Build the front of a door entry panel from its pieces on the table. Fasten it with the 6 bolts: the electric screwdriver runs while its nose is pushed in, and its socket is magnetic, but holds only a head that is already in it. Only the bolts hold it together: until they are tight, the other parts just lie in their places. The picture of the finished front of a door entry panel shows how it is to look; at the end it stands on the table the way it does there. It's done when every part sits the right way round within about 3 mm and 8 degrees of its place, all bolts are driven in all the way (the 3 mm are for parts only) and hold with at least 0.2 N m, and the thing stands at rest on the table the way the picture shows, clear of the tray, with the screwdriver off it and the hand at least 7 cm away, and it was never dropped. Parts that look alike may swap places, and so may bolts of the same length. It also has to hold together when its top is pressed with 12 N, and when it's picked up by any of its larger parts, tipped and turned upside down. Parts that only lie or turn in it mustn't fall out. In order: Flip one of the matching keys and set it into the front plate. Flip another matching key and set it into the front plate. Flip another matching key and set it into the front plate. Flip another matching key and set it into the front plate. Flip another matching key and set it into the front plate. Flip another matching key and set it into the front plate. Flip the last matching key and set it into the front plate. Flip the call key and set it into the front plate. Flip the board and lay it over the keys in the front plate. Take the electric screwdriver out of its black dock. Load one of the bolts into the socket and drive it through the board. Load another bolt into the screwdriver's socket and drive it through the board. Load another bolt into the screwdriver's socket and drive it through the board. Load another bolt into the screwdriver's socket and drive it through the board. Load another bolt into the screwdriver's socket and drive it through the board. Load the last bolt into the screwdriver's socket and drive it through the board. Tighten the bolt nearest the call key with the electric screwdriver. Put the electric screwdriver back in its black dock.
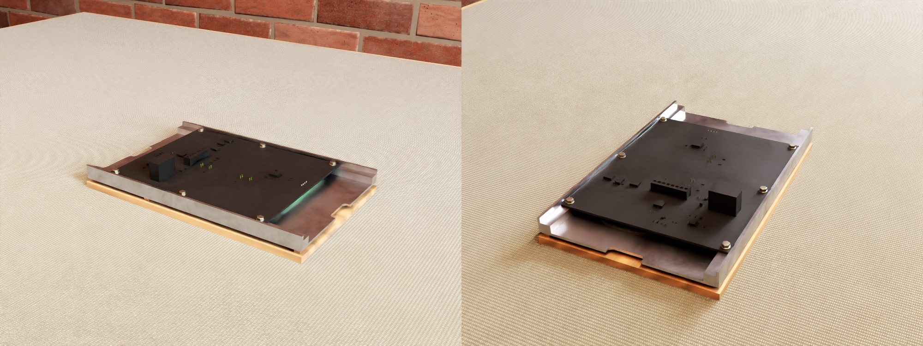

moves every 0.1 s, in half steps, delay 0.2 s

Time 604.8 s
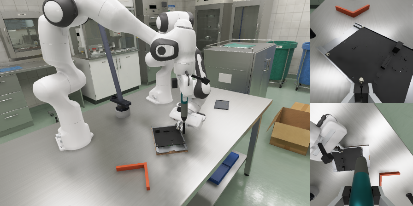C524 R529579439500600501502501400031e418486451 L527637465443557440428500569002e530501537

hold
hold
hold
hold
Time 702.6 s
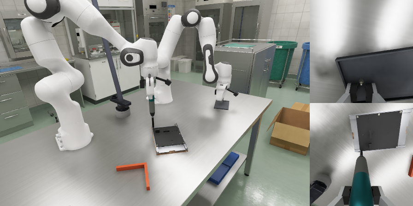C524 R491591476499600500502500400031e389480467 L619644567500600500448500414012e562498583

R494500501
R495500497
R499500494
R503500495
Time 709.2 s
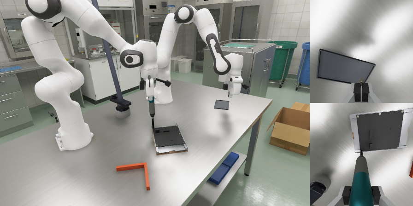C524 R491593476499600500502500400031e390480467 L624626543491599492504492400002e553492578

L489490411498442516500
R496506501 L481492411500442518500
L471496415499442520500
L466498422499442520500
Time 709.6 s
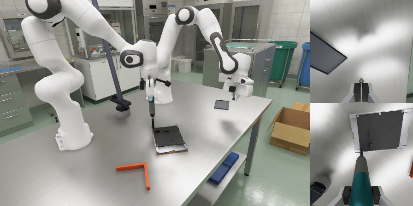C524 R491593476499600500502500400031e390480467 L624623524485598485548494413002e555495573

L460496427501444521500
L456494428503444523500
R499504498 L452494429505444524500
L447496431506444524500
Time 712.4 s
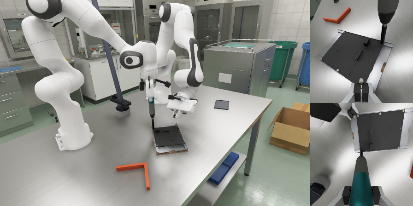C524 R490594476500600500503500400031e391480467 L521628482446561442439519577002e535491555

L487526486504492509500
L494520492
L497512497
L499506498
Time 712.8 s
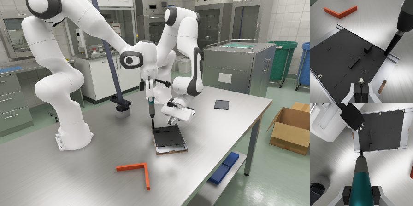C524 R490594476500600500503500400031e391480467 L515635478444557440427501569002e542498547

L500504500
L500504500
L500504500
L500506502
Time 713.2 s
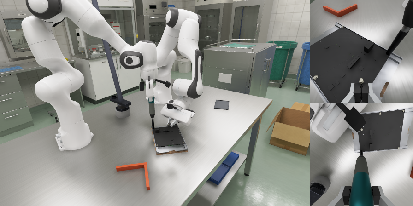C524 R490594476500600500502500400031e391480467 L515637477444557440427501569002e543500546

L500506502
hold
hold
hold
hold
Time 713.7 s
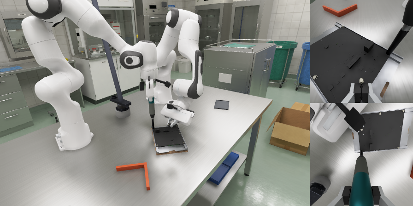C524 R490594476500600500502500400031e391480467 L515637477444557440427501569002e544501546

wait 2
R498502500
R500492500
R500478500
R500462502
R501448502
R504446501
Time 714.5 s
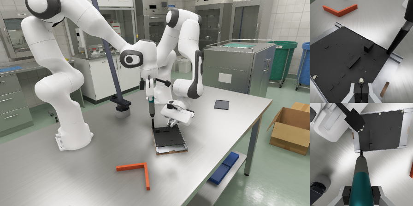C524 R490592476499600500502500400031e389480467 L515637477444557440427501569002e544501546

R504456501
R502470500
R500484500
hold
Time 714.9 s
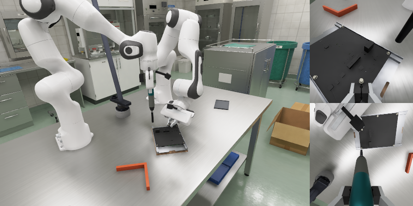C524 R491582476498600500503500400031e384480468 L515637477444557440427501569002e544501546

hold
R500498498
hold
hold
hold
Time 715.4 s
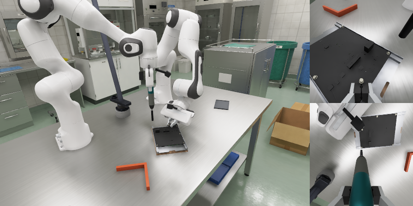C524 R491580476498600500503500400031e383480469 L515637477444557440427501569002e544501546

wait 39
R500486500 L503498505
R502462500 L511480513
R508436500500498498500 L527458509498498501500
R517416496500496500500 L551446492492496506500
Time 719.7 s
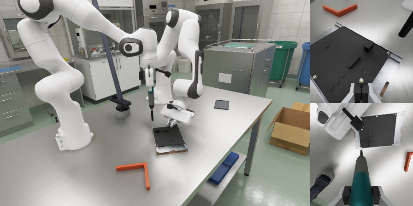C524 R491580476498600500503500400031e382480469 L515637477444557440427501569002e544500546

R535414490500496500500 L570450476487494509500
R560422484500498500500 L581458462485492513500
R581444479500498500500 L583462456482490514500
R594468476500496500500 L580464458482488514500
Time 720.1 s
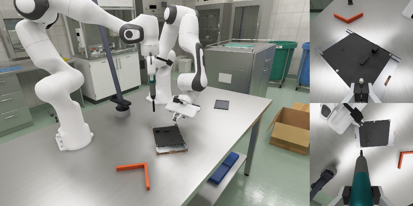C524 R494563475499600500505500400031e379481469 L525628477444552436425501566002e541495553

R599486473500496500500 L578464457482488514500
R604494472500496500500 L576464457482490514500
R606498472500496498500 L572466460483492512500
R605502476500496498500 L559472467486492509500
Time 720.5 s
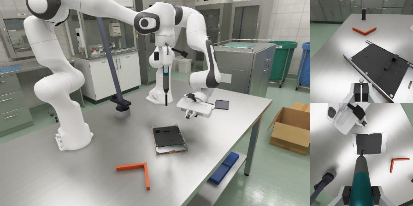C524 R513555470498600500507500400031e397480464 L542620467444538426420500560002e548496556

R603502476 L543480475488492507500
R601502473500496498500 L529488484
R593502473 L516492492495498503500
R579500478500498498500 L505496495
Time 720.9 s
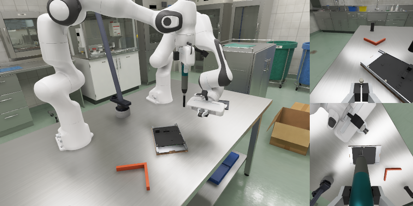C524 R536555464498600500510500400031e418486456 L554613460446526420417501556002e553499556

R562498484500498498500
R539498491
R522500495
hold
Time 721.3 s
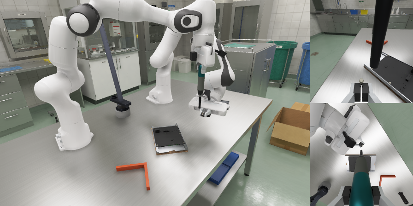C524 R553556459498600500512501401031e434495452 L556613459446523419417501555002e554500556

R502498500
hold
hold
hold
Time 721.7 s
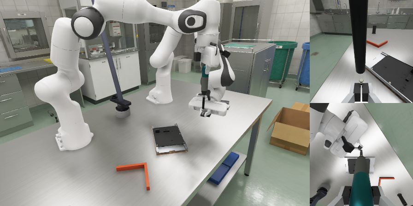C524 R556556458499600500512500401031e437496451 L556613459446523419417501555002e554500556

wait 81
R499510498
R497524497
R497526497
R498518500
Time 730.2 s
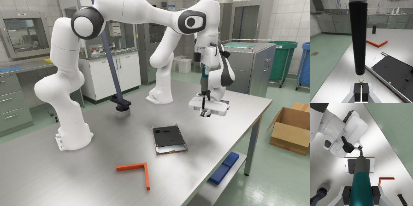C524 R556558458499600500512500401031e437496451 L556613459446523419417501555002e554500556

R500512502 L500498500
R500510500
R500506500
R500504498
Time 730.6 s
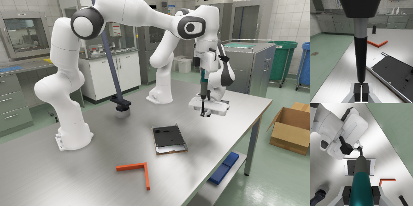C524 R555562458499600500512500401031e437496451 L556612459446523419417501555002e554500557

R502500500
R501500502
R499500504498502500500
R497500503500506500500
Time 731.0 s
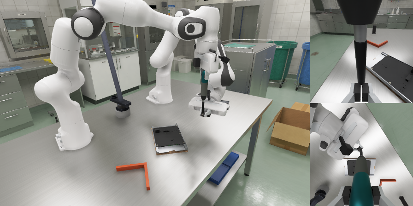C524 R555563458498600500512501401031e437497451 L556613459446523419417501555002e554500556

R498500500500512500500
R499500498500516500500
R500500498500516500500
R502500499500512500500
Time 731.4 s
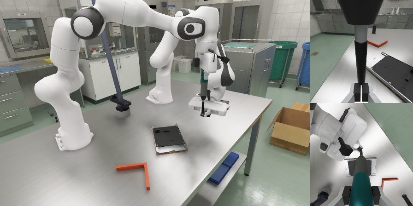C524 R555563459499600500506500400031e437496451 L556613459446523419417501555002e554500556

R502502499500502500500
R502500500500490500500
R502500500498484500500
R500500502498482500500
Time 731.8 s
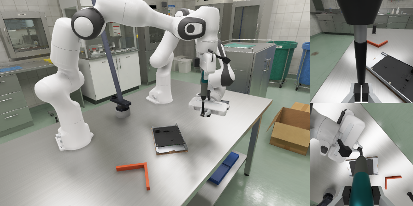C524 R555563458499600501501501400031e437497451 L556613459446523419417501555002e554500556

R498502501500486500500
hold
R498502500500502500500
R498500500500508500500
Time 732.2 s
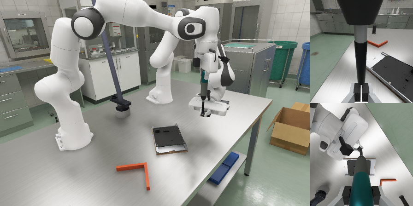C524 R555563458499600500512500401031e437497451 L556613459446523419417501555002e554500556

R500500498500514500500
R500502498500518500500
R500502500500514500500
R500502502500508500500
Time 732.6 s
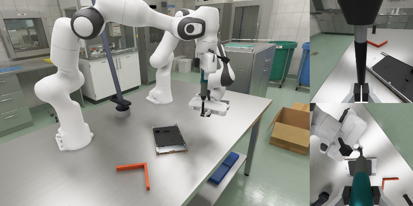C524 R555563458499600500504500400031e437496451 L556613459446523419417501555002e554500556

R500502502498498500500
R500504500500490500500
hold
hold
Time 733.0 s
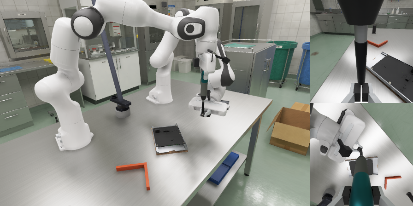C524 R555563459499600500501500400031e437496451 L556613459446523419417501555002e554500556

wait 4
R500502500
R500500500
R500498500 L500498500500500500514
L502500500500500500507
hold
L500500500
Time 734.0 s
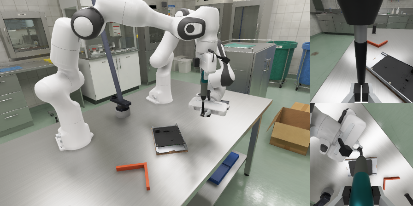C524 R555563458499600500503500400031e437496451 L556613459446524419417501555002e554500556

R500494500
R500488500
R500484500
R500480500
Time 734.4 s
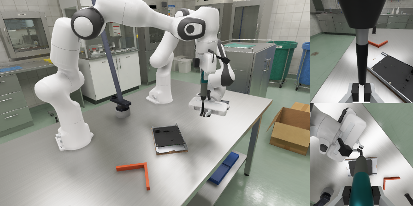C524 R555563458499600500503500400031e437496451 L556613459446523419417501555007e554500556

R492478500 L503498505
R471482499 L512494517
R447492497 L522490530
R423504496 L526490537
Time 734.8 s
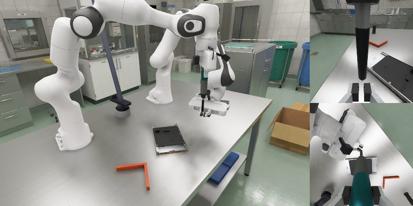C524 R554559458499600500503500400031e436496451 L557612459446523419417501555007e554500557

R409512494 L523492534
R406522496 L515494524
R408532496 L507494512
R409536494 L503498505
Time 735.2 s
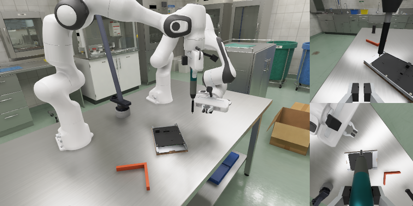C524 R542560458499600500504500400031e422487454 L561611465447524419417501555007e553498560

R409538494
R409538494
R408540496500502502500
R409540494
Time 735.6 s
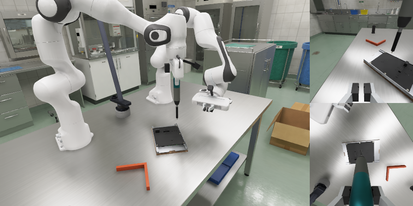C524 R520568457500600501503501400031e405482459 L563610468446523419417501555007e553497561

R415540496
R429538497
R449534498
R471526499
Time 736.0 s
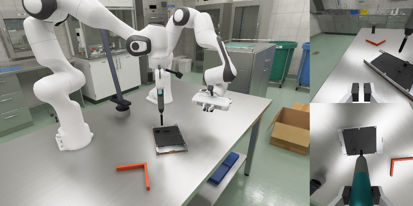C524 R501577456499600501502501400031e391480465 L563610468446523419417501555007e553497561

R488518499
hold
R500500500
hold
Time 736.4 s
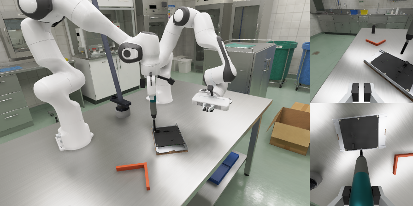C524 R493583456499600500502500400031e387480466 L563610468446523419417501555007e553497561

hold
R500498500
hold
hold
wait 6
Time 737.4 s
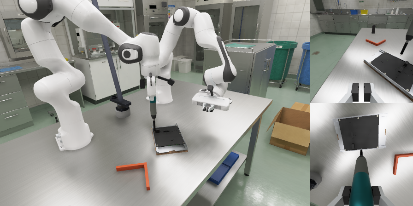C524 R493584456499600500502500400031e387480466 L563610468446523419417501555007e553497561

hold
hold
hold
hold
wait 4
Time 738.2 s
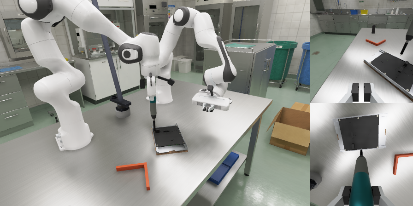C524 R493584456499600500502500400031e387480466 L563610468446523419417501555007e553497561

hold
hold
hold
hold
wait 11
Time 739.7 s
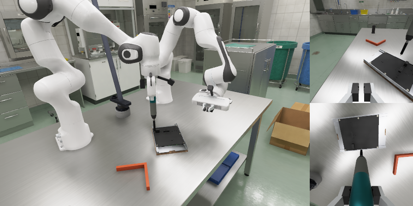C524 R493584456499600500502500400031e387480466 L563610468446523419417501555007e553497561

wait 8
R500510500
R498526500
R496532499
R498524500
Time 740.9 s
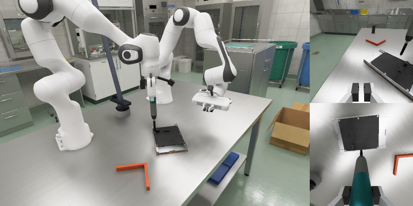C524 R493586456499600500502500400031e388480466 L563610468446523419417501555007e553497561

R500512500
R500508500
R502502499
R505500497
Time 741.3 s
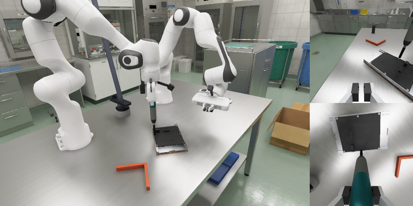C524 R493591456499600500502500400031e391480465 L563610468446523419417501555007e553497561

R504500501
R501500506
R496500507
R493500502
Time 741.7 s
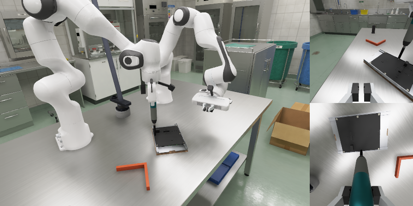C524 R493591456499600500502500400031e392480464 L563610468446523419417501555007e553497561

R494500499
R498500493
R501498494
R505498497
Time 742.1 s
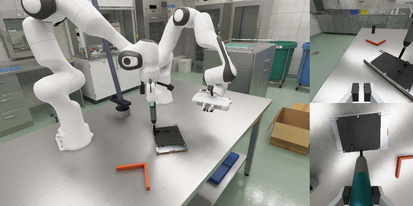C524 R492591456500600500502500400031e391480465 L563610468446523419417501555007e553497561

R506498501
R503498505498500501500
R499498506
R495498503
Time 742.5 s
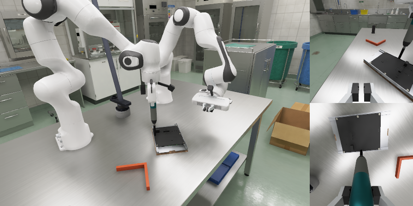C524 R493591456499600500502500400031e392480464 L563610468446523419417501555007e553497561

R496498499
R497498497
R499498496
R503498497
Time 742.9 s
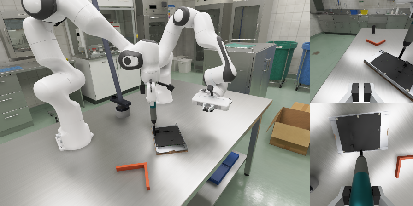C524 R493591456499600500502500400031e391480465 L563610468446523419417501555007e553497561

hold
R502498500
R500498502
R498500501
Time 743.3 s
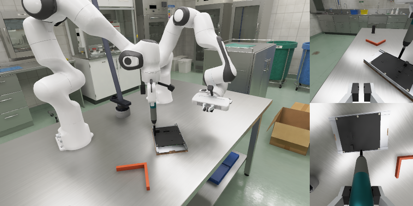C524 R493591455499600500502500400031e392480464 L563610468446523419417501555007e553497561

R498502500
R500502500
hold
hold
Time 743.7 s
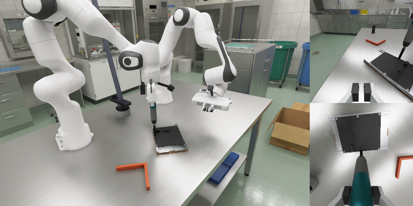C524 R493592456499600500502500400031e392480464 L563610468446523419417501555007e553497561

hold
hold
hold
hold
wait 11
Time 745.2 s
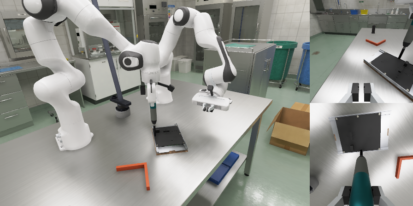C524 R493592456499600500502500400031e392480464 L563610468446523419417501555007e553497561

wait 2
L500500500500500500492
R500502500 L485506492502502499500
R498506500 L464514481507506496500
R496508499 L439526464511512490500
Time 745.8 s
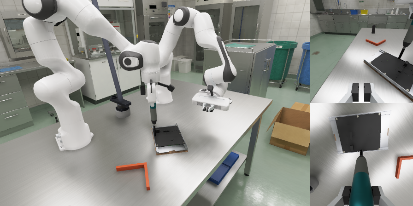C524 R493592456499600500502500400031e392480464 L562610468446524419417501555007e553497561

R496510499 L425534455514516487500
L414538448516518485500
L413536444516520483500
L410536445516520483500
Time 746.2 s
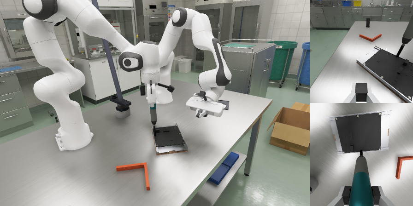C524 R493593456499600500502500400031e392480464 L549616460441534427423502563000e551499556

L410538447516518485500
L417546453516518485500
R498506500 L430554456514518487500
L451552465511514488500
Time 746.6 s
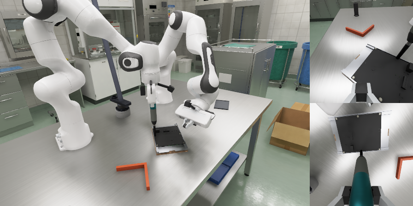C524 R493593456499600500502500400031e392480464 L530624448435548441433501574000e547503545

R498506501 L468544478508508492500
L481530487
L491522494
R496506501 L497512497
